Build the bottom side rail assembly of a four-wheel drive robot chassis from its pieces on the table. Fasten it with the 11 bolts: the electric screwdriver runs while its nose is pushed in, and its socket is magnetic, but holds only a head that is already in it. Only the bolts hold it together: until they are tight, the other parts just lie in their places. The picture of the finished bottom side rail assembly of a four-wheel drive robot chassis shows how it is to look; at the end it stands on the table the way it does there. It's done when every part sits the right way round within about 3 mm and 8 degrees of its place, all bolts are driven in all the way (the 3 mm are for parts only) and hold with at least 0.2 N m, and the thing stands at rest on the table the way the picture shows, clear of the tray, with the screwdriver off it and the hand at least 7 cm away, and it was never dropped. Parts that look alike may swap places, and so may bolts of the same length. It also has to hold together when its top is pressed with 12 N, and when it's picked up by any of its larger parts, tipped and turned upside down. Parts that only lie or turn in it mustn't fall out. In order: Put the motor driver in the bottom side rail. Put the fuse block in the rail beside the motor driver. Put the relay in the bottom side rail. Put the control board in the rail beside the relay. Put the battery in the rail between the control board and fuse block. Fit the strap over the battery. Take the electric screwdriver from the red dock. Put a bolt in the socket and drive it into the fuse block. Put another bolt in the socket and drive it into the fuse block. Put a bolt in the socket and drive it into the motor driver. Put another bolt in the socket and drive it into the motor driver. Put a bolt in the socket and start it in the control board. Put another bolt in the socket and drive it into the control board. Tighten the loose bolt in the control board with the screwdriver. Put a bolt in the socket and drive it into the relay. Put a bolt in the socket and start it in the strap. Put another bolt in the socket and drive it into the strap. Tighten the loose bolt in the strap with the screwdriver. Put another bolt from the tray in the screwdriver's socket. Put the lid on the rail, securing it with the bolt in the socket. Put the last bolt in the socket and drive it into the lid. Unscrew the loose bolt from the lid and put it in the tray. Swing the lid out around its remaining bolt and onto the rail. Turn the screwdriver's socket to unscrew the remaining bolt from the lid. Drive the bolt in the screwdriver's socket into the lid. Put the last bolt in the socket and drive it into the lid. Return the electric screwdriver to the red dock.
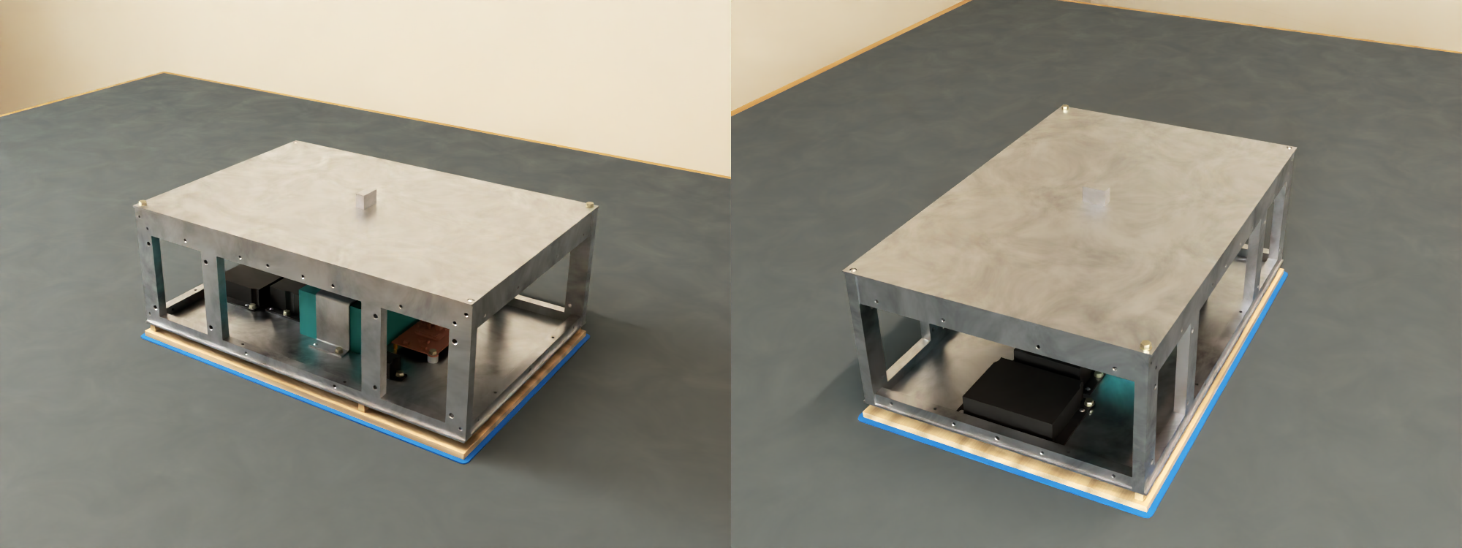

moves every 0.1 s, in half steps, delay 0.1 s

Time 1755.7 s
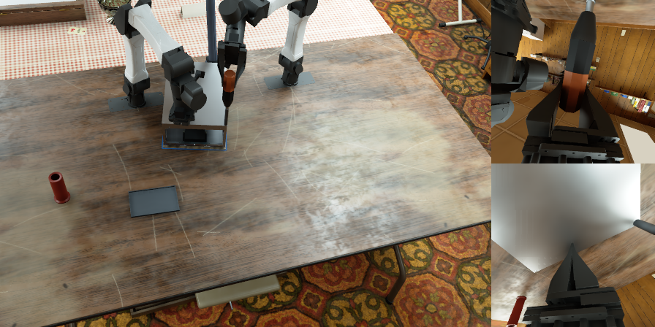C551 R481796530511599496597489478000 L511753526496531405600500495034

hold
hold
hold
hold
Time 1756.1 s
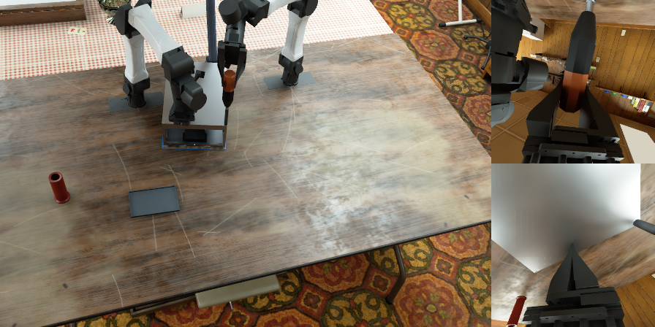C551 R481796530511599496597489478000 L511753526496531405600500495034

hold
hold
L478418482472500533500
L479420485473504531500
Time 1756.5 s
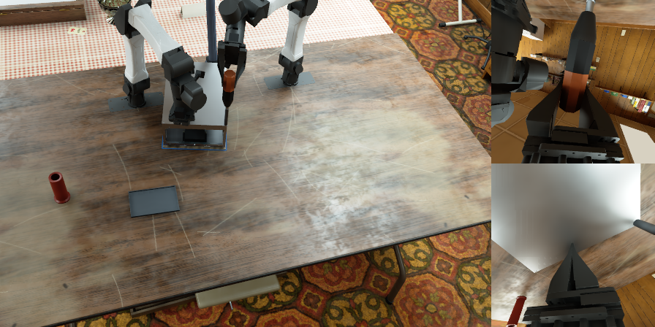C551 R481796530511599496597489478000 L511753526496531405600500495034

L476420486473510531500
L475418483471516530500
L474416485471520530500
L472412484471524530500
